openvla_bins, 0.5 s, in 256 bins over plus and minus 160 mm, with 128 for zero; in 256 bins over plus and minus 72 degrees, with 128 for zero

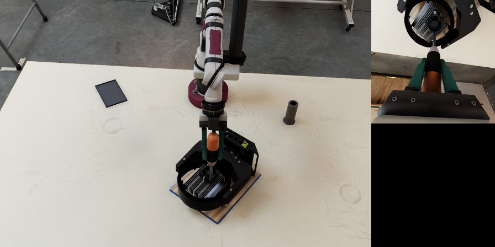R 81 98 1303, 1 94 34, 100 0 -1, 35. Camera 1267, 0 -68 -73

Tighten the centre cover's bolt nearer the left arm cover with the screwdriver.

129 123 123 128 128 128 1
